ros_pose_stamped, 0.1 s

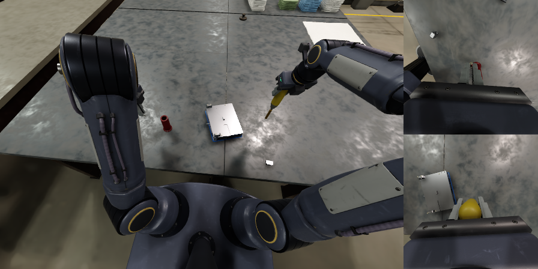R 521 -257 264, 38 7 -92, 16 -99 -1, 34. L 446 332 153, -1 -7 -100, 99 -13 0, 6. Base. Camera 40 8 692, 51 5 -86, 11 -99 0
right_pose: {position: {x: 0.5209, y: -0.2566, z: 0.2640}, orientation: {x: -0.977, y: -0.076, z: -0.196, w: 0.019}}
right_gripper: {position: 0.0342}
left_pose: {position: {x: 0.4461, y: 0.3318, z: 0.1527}, orientation: {x: 0.750, y: 0.660, z: -0.028, w: 0.023}}
left_gripper: {position: 0.0061}
base: {forward: 0.0000, left: 0.0000, turn_left: 0.000}

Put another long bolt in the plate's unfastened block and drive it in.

right_pose: {position: {x: 0.5213, y: -0.2576, z: 0.2644}, orientation: {x: -0.977, y: -0.076, z: -0.196, w: 0.020}}
right_gripper: {position: 0.0004}
left_pose: {position: {x: 0.4468, y: 0.3309, z: 0.1526}, orientation: {x: 0.750, y: 0.660, z: -0.028, w: 0.022}}
left_gripper: {position: 0.0003}
base: {forward: -0.0003, left: -0.0591, turn_left: -0.002}
